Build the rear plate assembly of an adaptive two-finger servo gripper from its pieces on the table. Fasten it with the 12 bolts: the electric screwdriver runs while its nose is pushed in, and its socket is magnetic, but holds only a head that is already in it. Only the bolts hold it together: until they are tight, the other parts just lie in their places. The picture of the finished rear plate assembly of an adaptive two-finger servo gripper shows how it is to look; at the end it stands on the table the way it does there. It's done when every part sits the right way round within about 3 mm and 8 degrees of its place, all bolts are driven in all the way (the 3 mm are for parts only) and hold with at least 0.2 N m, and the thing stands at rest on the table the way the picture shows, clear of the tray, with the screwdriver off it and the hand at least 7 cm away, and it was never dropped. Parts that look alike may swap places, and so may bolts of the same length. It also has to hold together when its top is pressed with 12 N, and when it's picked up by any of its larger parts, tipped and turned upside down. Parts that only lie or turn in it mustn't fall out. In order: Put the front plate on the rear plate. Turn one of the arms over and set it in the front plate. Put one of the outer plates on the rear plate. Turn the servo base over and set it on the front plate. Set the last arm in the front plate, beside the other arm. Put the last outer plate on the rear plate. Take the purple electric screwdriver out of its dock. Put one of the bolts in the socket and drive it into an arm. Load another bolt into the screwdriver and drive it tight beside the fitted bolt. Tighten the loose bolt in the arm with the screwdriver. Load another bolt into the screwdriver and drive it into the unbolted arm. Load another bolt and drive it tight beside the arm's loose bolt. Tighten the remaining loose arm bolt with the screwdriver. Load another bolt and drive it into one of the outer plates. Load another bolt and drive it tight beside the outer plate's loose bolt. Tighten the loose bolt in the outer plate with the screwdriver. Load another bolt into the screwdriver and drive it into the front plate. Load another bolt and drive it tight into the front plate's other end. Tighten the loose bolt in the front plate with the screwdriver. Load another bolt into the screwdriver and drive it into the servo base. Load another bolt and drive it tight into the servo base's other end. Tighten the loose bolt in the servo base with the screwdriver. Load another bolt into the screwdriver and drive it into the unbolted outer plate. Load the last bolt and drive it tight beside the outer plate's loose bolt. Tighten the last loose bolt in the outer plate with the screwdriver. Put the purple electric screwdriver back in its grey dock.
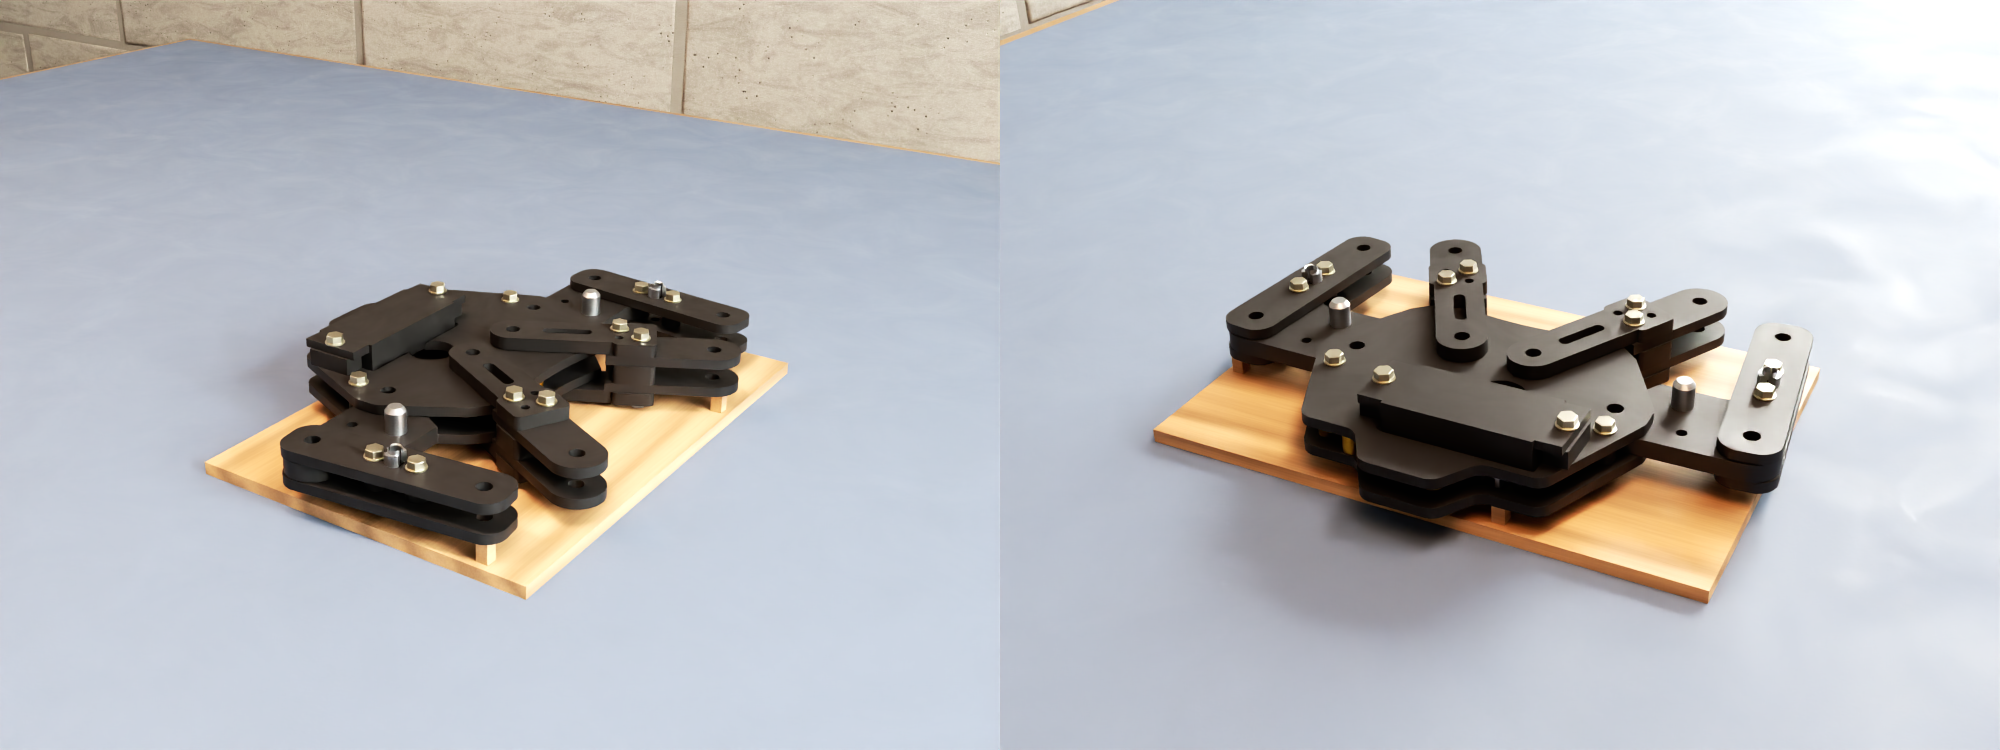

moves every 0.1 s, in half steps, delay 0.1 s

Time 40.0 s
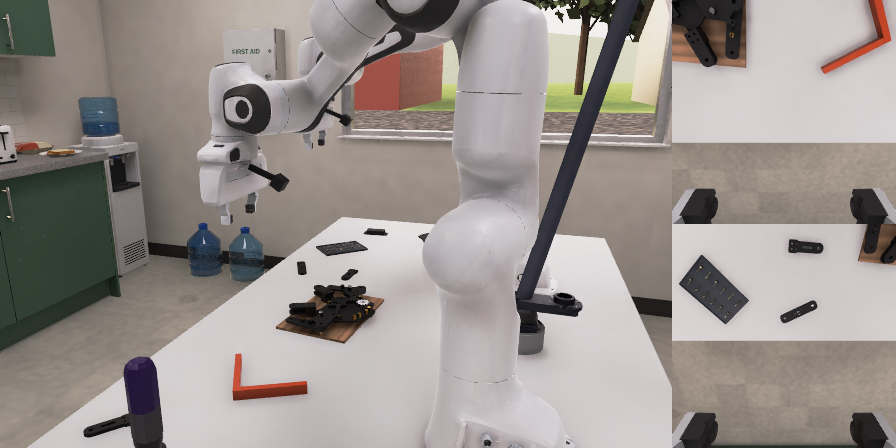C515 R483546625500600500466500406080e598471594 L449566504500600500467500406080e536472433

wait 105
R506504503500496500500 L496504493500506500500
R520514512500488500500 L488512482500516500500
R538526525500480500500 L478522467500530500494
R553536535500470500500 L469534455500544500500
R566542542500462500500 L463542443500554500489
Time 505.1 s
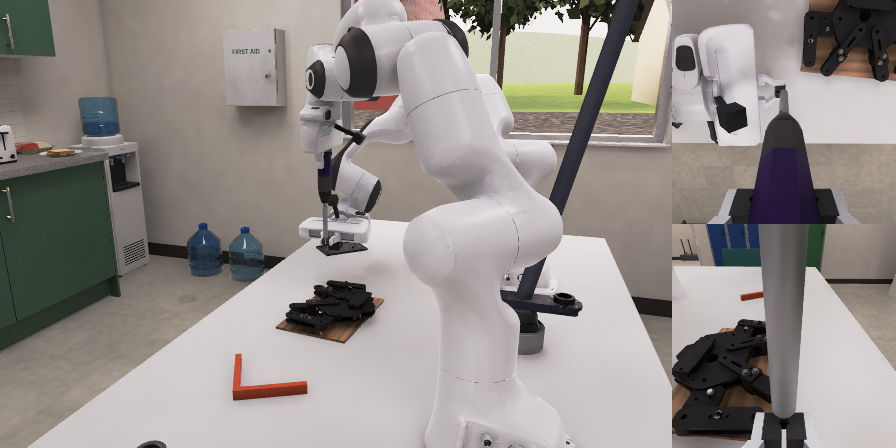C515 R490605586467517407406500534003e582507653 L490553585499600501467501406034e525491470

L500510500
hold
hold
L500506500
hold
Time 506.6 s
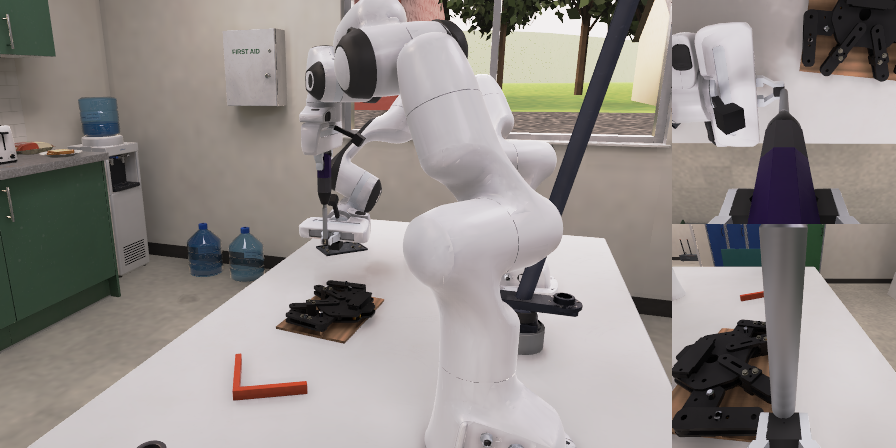C515 R490605586466517407406500534000e582507653 L490554585498600501467500406034e525491470

hold
hold
hold
hold
R500498500
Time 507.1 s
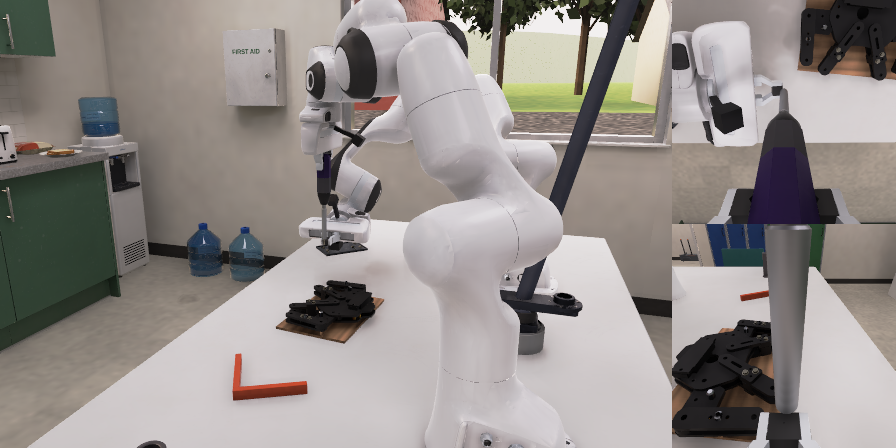C515 R490605586467517407406500534000e582507653 L490554585498600500467499406034e525492471

hold
hold
R499498498
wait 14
R499498498500500500514
R499498498500500500511 L504502503
L504498503
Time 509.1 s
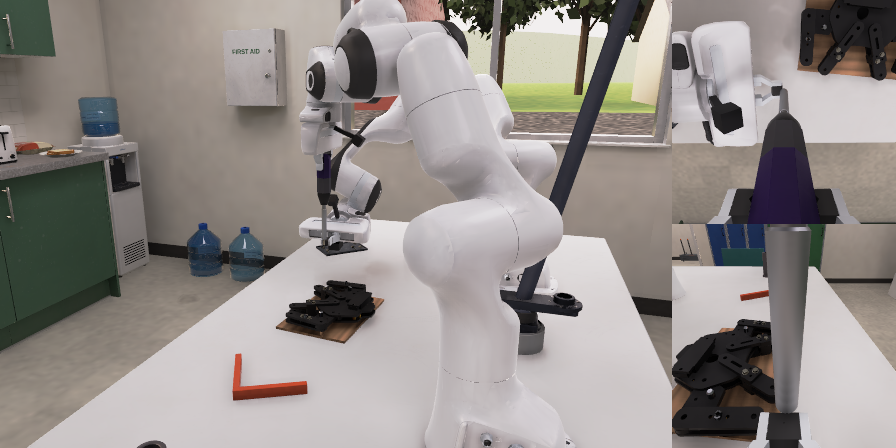C515 R490605586467517407406500534000e582507653 L490554585498600500467499406034e525492471

L504494503
R500498500 L503492501
R502500504 L502482499
R505504509502498499500 L504470498
R505508502506494499500 L509464484
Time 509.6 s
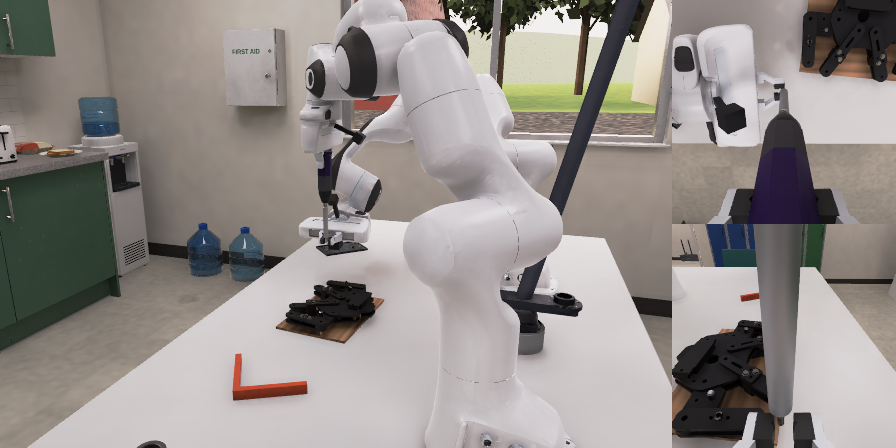C515 R490605586467517407406500534011e583506653 L490552585499600501467500406034e525491470

R502510487512490498500 L522468461
R500512470515488499500 L536478440
R500514462517484498500 L546492425
R499516455519482497500 L553504417
R495516453520480496500 L555512412
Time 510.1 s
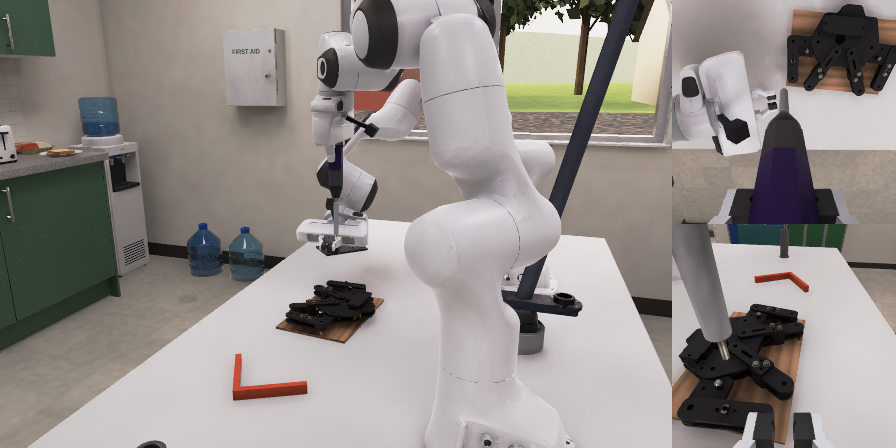C515 R491608580478529407403498522011e578504649 L499548571499600502467501406034e532481458

R496518450519480497500 L552528415
R498520449517480498503 L548544420
R500522453514482497500 L537558437
R500524457510484497497 L523562458
R501526463508490498500 L513560477
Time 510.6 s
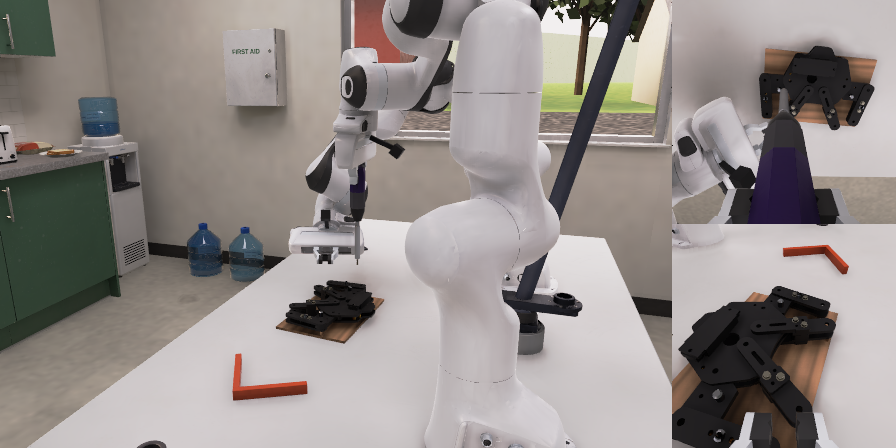C515 R490613567496543410400499504014e567503639 L511559551499600501467501406034e544473441

R500524470504494500500 L506550490
R499520478503496501500 L504538498
R499520485 L502528499
R501514488 L502518499
R501510493 L502514499
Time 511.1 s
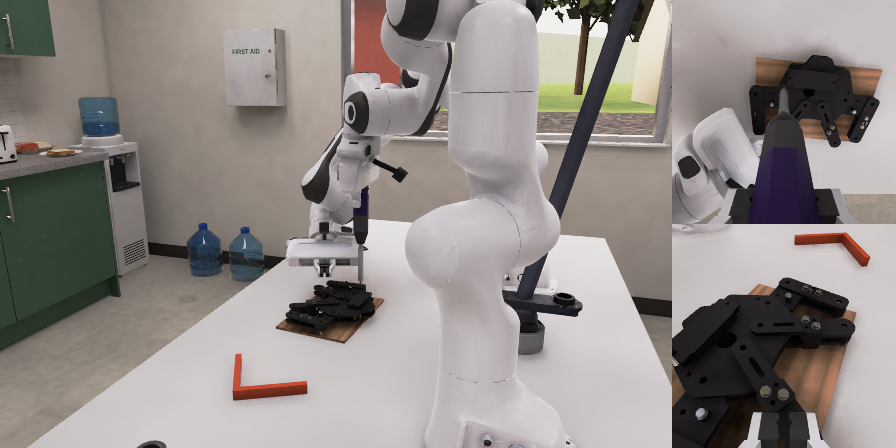C515 R490619560501545411400499499006e560507637 L512571549499600501467500406034e543473443

R500504496500500500504 L500510500
R499502498500500500504e501504506 L498506501
R500500500500500500504 L498502501
R501500502500500500497
hold
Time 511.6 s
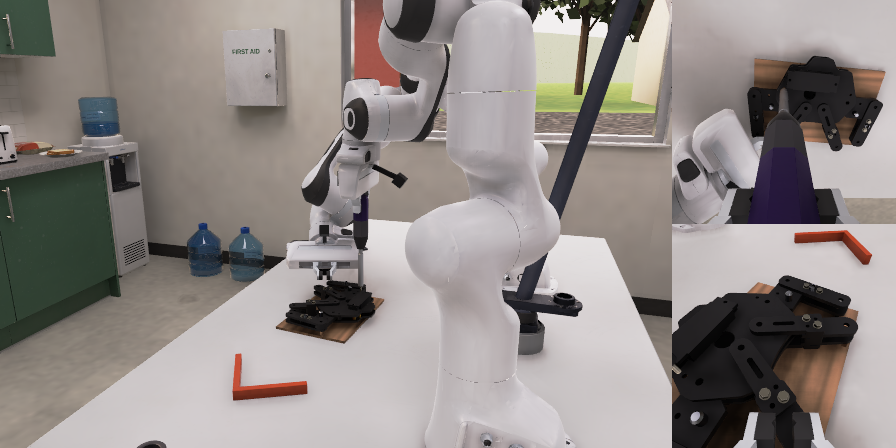C515 R490620559500545411400499499010e559508638 L512573549499600501467500406034e542474444

R500500500
hold
hold
hold
hold
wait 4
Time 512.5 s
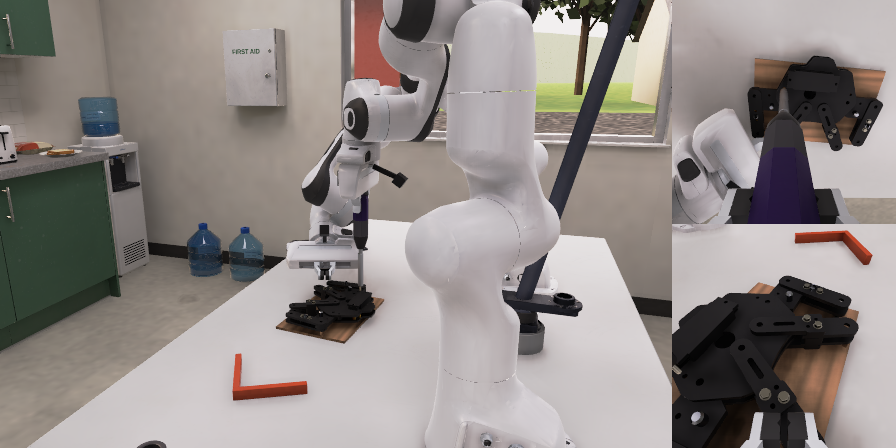C515 R490620559501545411400499499004e559508638 L512573549499600501467500406034e542474444

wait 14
L500500500
L500504500
L497504499
L497502499
L498502501
L501508502
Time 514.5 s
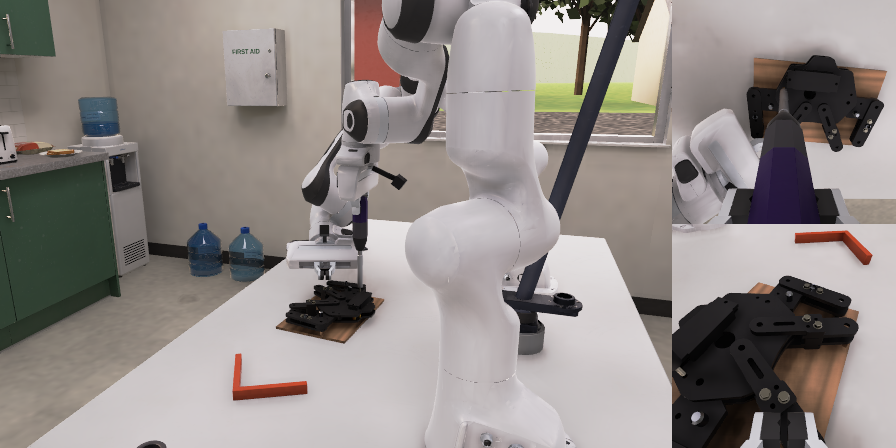C515 R490620559501545411400499499004e559508638 L512574549499600501467500406034e542474444

L500508500
L500504500
L500502500
hold
hold
hold
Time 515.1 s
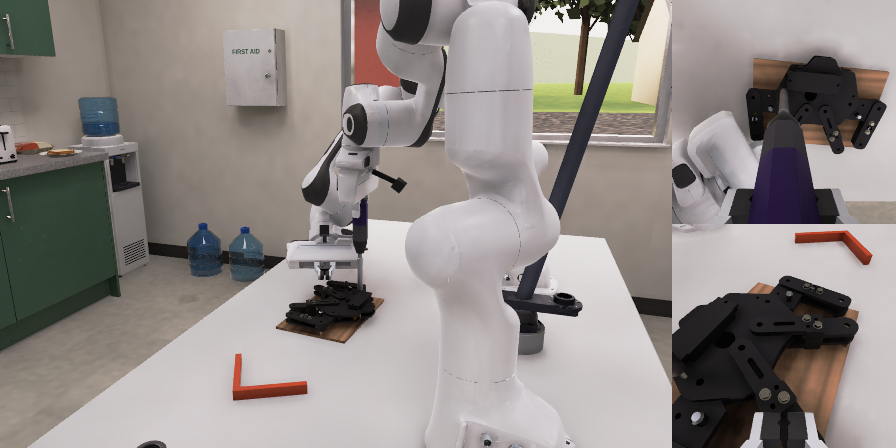C515 R490620559501545411400499499004e559508638 L512576549499600501467500406034e541474445

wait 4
L501498502
L504498503
L504500503
L501504502
L500506500
L500506500
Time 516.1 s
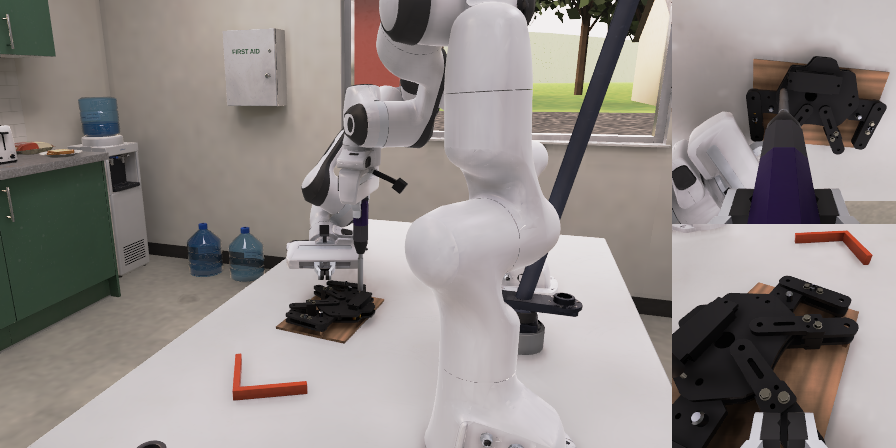C515 R490620559501545411400499499004e559508638 L512577549498600500467500406034e541474446

hold
hold
hold
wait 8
R500504500504500500500 L500502500
R501508502511500499500 L500506500
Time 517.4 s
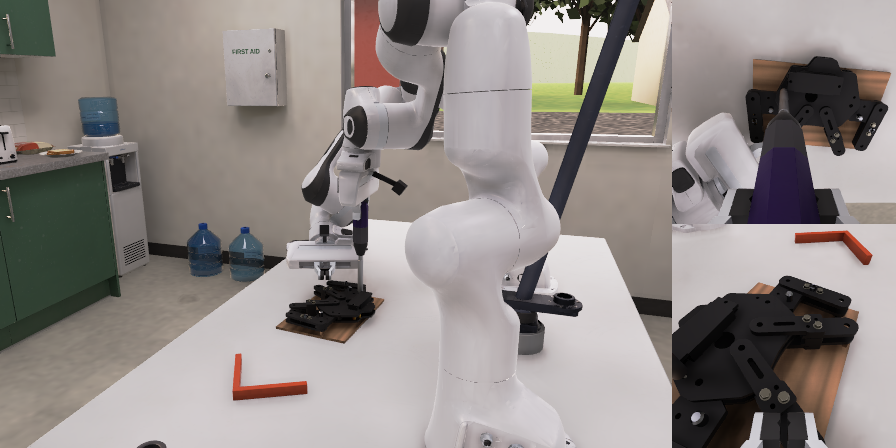C515 R490620559501545411400499499004e559508638 L512578549498600500467500406034e541475446

R501510502513500500500 L500510500
R499510503512502501500 L500512500
R500510500509500500500 L500510500
R500510500
R500508500503500501500
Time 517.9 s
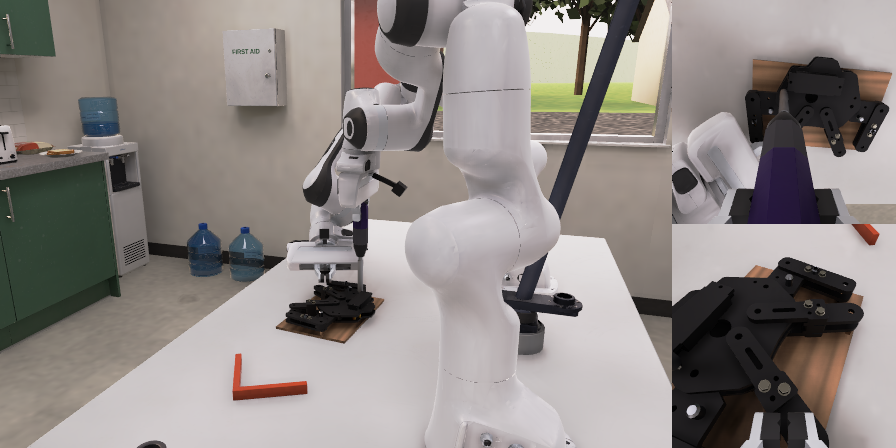C515 R490623560500553415400500499004e558506634 L512578550499600500467500406034e541475446

R500506500
hold
R500502500
R500502500
R500504500
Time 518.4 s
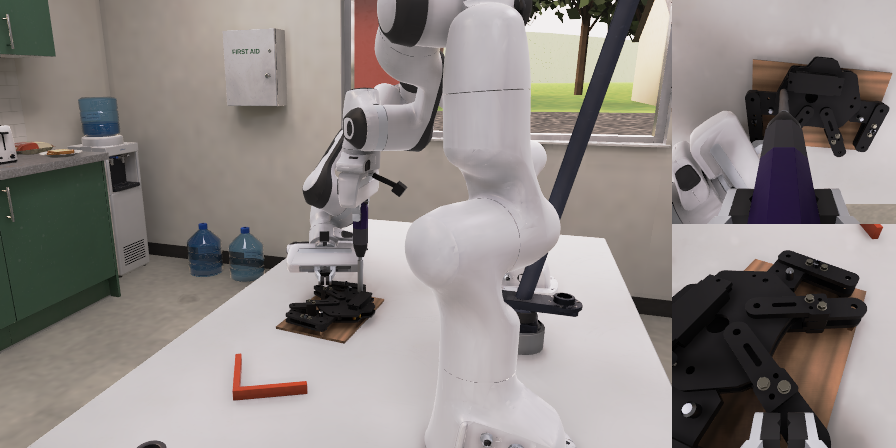C515 R490624560500554416400500499004e558506634 L512578550499600500467500406034e540475446

hold
hold
R500502500
hold
R500502500
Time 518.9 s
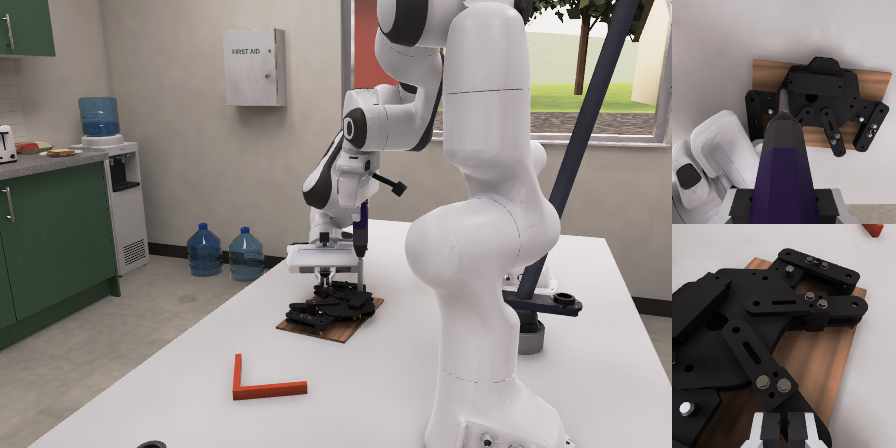C515 R490625560500554416400500499004e557507634 L512579550499600500467500406034e540475446

hold
R500502500
hold
R501504502
hold
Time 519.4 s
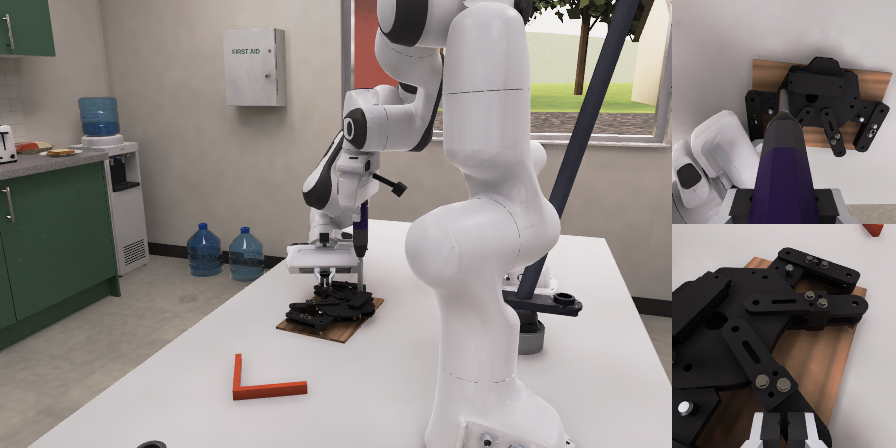C515 R490625560500554416400500499004e557507634 L512579550499600500467500406034e540475446

hold
hold
hold
hold
hold
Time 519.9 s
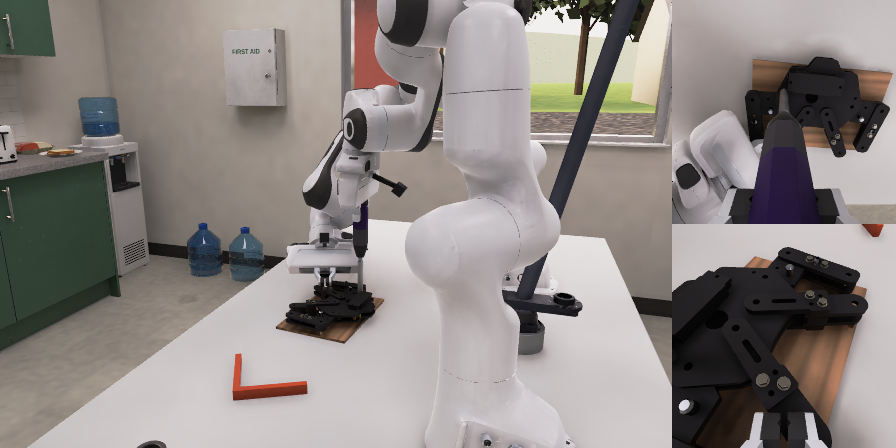C515 R490625560500554416400499499004e557507634 L512579550499600500467500406034e540475446

hold
hold
hold
hold
hold
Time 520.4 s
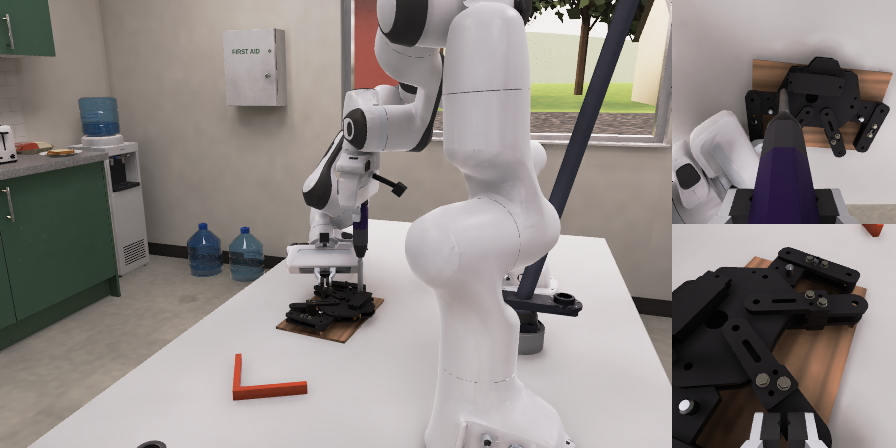C515 R490625560500554416400499499004e557507634 L512579550499600500467500406034e540475446

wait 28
L500504500
L502498499
L502490499
L502484499
L500474500
L498470501
R500496500 L498472501
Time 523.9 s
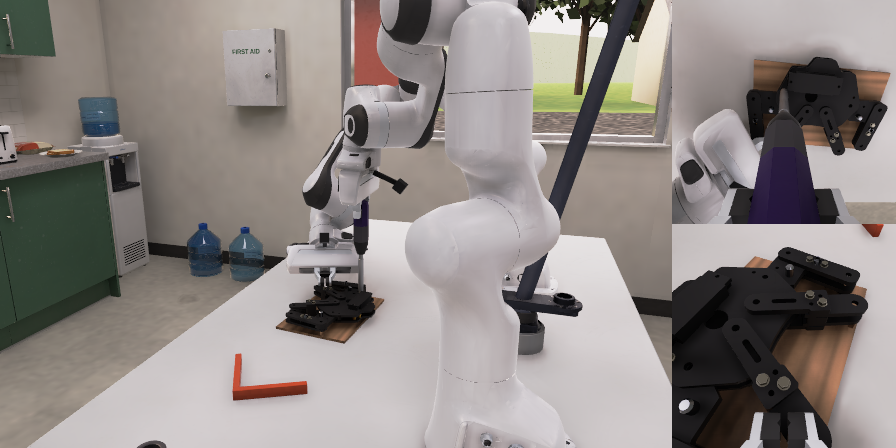C515 R490625560500554416400499499004e557507634 L512576549499600501467500406034e542474445

R501478506 L498474501
R500458513501498502500 L498472501
R500448525505494509500 L498472501
R503452535507486521500 L498474501
R507470546510474536500 L500476500
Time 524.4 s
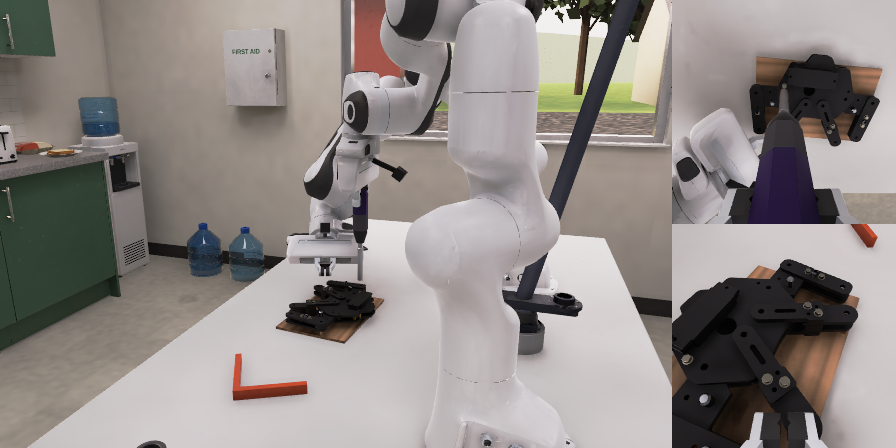C515 R490617563500556417400497498004e562501632 L512569550499600501467500406034e543473443

R511488555515466544500 L499474503
R513498559516462548500 L499472503
R513500559516460546500e530486509 L496472502
R514502560516460543500 L496472502
R514502560516458543504 L495474503
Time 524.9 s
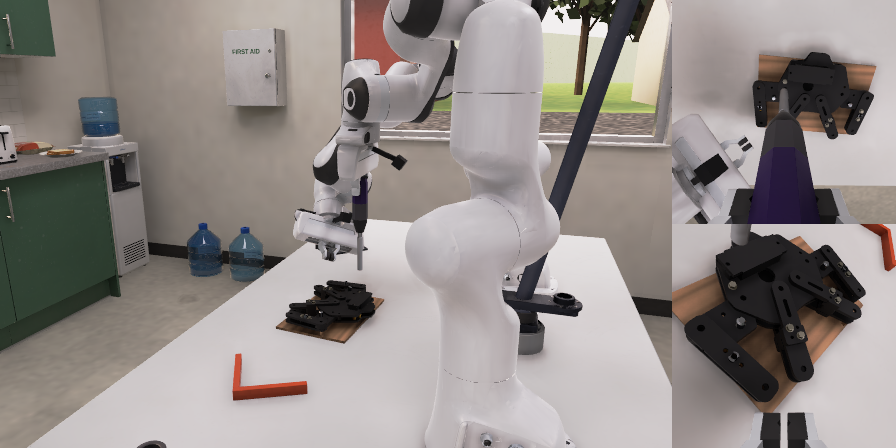C515 R493613577500566425415461465004e571494633 L511563550499600501467500406034e545473441

R514502560516456543500 L494474506
R515504558517456541500 L491476505
R514502556516454539500 L490476507
R512500557515454537500 L489476508
R513500559517454536500 L489478508
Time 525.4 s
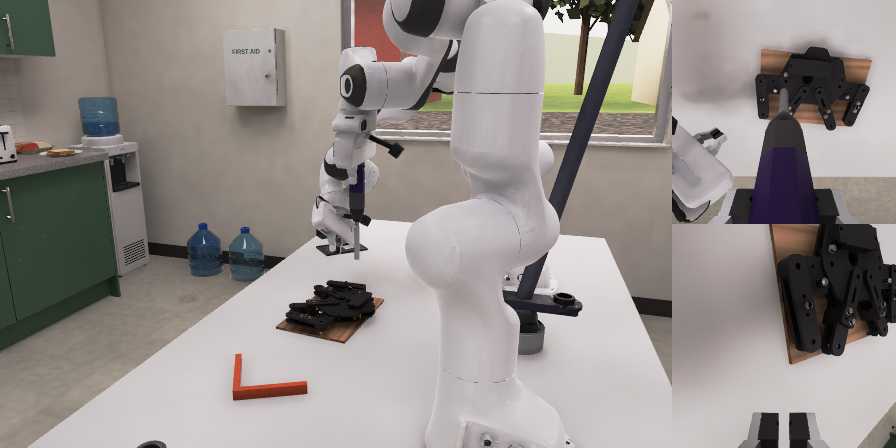C515 R497614593500577436458442430006e578490634 L510556551499600501467500406034e545473440

R513500559517452536500 L487480509
R515500558517450532500 L486482512
R513502559516448530500 L482482514
R512500557516448530500e523498508 L482484514
R513502559518448529503 L482490514
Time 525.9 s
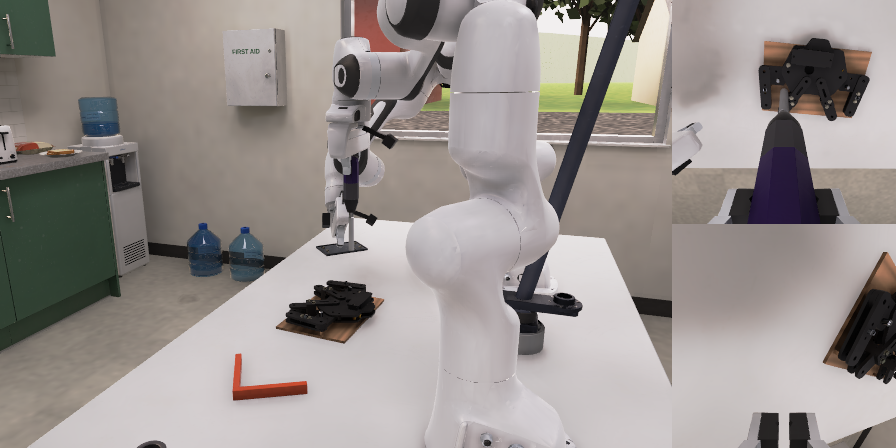C515 R501614607500585448509448415006e584488634 L506552554499600501467500406034e543473442

R513502559517446527500 L481490515
R512502561516446526500 L480492513
R513502559517446523500 L480492513
R514500556518444520500 L481496515
R515500558517444518500 L481496515
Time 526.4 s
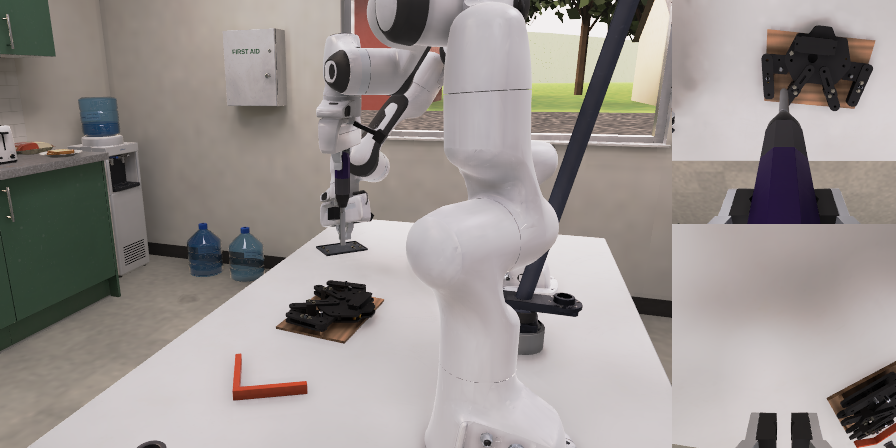C515 R504615625500593463567473431008e590487636 L501549558499600501467500406034e539475446

R516500560517444518500 L481500515
R513500559517442516500 L481498515
R511500560516442514500 L481498515
R511500560516442512500 L482496514
R515500558516442509500 L482496514
